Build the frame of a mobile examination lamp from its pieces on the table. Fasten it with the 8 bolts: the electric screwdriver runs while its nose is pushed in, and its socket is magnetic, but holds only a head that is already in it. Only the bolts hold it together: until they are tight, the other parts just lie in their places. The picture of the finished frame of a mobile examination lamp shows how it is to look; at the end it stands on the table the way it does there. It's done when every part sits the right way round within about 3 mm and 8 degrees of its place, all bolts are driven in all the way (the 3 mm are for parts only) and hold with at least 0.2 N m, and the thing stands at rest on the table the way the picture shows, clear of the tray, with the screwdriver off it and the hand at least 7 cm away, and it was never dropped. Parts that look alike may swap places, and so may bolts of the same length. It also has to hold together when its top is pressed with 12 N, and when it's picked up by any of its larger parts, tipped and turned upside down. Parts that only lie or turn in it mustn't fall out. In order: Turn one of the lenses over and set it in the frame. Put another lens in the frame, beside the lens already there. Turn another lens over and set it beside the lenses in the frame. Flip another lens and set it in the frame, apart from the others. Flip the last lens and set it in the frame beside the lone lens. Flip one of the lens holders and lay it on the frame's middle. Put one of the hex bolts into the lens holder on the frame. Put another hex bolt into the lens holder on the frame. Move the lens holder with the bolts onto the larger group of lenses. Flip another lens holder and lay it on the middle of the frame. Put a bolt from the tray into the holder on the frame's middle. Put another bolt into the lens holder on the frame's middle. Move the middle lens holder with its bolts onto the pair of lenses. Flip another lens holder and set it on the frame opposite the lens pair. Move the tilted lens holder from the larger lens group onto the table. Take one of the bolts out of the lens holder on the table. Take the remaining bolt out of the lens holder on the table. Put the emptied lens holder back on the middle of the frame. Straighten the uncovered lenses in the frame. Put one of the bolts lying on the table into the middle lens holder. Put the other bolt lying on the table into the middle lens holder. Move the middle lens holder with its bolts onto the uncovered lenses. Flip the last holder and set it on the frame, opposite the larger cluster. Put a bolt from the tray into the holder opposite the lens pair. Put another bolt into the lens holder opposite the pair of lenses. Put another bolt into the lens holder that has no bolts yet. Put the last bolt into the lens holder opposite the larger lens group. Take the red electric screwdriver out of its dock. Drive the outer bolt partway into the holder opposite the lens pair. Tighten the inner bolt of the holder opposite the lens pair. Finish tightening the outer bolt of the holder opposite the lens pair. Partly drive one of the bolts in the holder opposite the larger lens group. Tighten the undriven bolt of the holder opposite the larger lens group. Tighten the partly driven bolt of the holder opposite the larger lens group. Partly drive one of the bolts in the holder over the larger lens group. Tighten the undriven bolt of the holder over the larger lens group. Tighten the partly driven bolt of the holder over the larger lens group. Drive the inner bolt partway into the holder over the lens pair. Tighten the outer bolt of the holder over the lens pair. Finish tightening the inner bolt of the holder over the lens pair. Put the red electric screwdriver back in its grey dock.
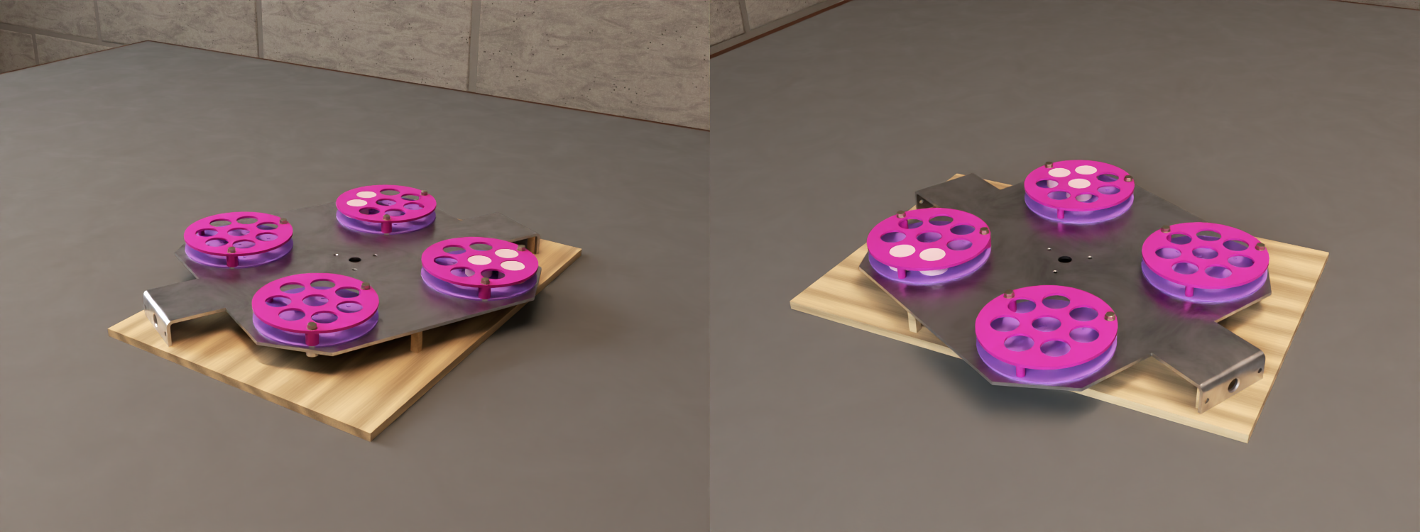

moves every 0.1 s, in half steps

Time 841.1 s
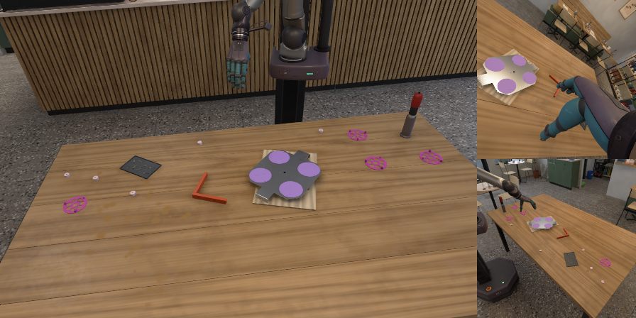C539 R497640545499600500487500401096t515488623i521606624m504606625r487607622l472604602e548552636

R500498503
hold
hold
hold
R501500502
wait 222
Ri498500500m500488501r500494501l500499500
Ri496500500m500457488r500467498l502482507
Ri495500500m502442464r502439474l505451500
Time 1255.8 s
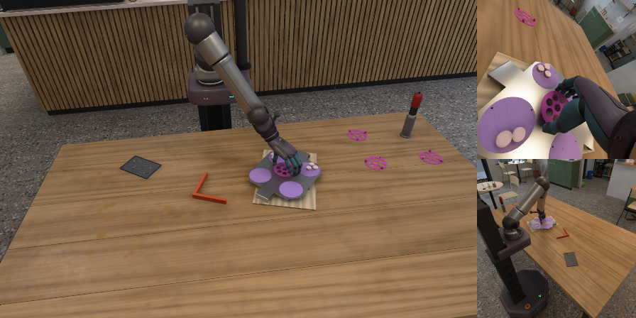C539 R536710495500600497586499448079t515501625i521593626m504596625r487592621l472591609e463586524

R498506501
hold
R498500501
R498500501
hold
Rr501499500
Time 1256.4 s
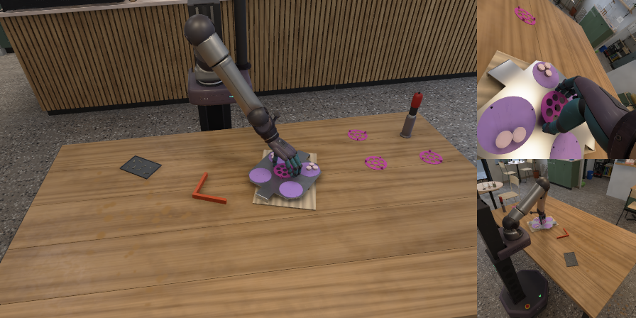C539 R536711495500600497586499448079t515501625i521593626m504596625r487592621l472591609e463587523

hold
hold
Rr500499500
hold
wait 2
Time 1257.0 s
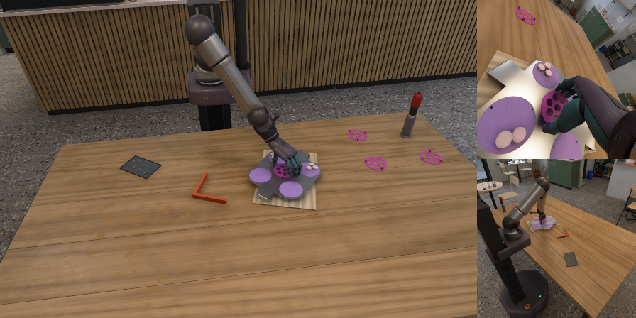C539 R536711495500600497586499448079t515501625i521593626m504596625r488592621l472591609e463587523

Rt500505500i500498500m500497500
Rt500502500i500499500m500499500
Rt500499500i500501500m500501500r500501500l500501500
Rt500497500i500504500m500503500r500504500l500503499
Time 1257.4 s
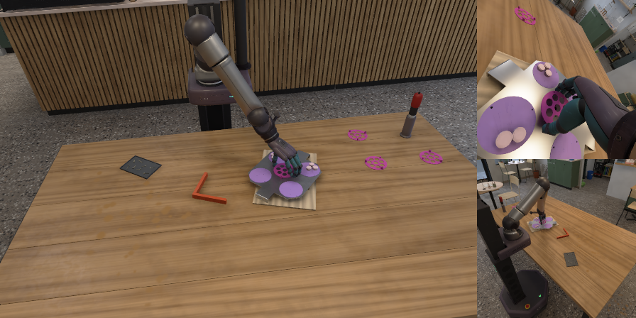C539 R536711495500600497586499448082t515499625i521594626m504597625r488593621l472591609e463587523

Rt500496501i500504501m500505500r500506500l500505498
Rt500493500i500506500m500506500r500508500l500510495
Ri500505499r500507500
Rt500497499r500505500l499507497
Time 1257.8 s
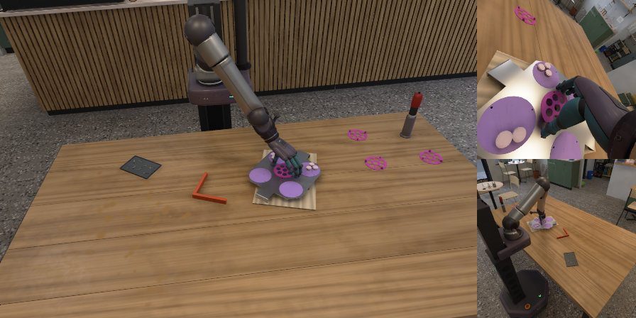C539 R536711495500600497586499448095t515492624i521601626m504603625r488602622l473598606e463587523

hold
Rl499504498
Rt500499500
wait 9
R498496501
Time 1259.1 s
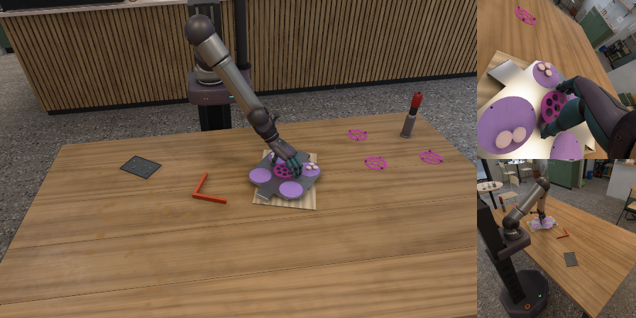C539 R536711495500600497586499448096t515491624i521600626m504603625r488604622l472602604e463587523

R498490501
R498482501
R497470502
R497460502
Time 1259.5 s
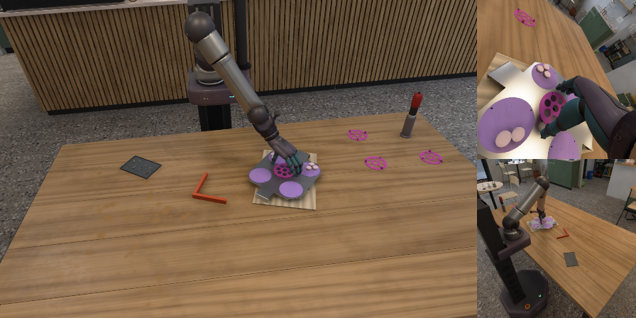C539 R536708495500600497586499448096t515491624i521600626m504603625r488604622l472602604e463585525

R498454501
R498456501
R498464501
R498476501
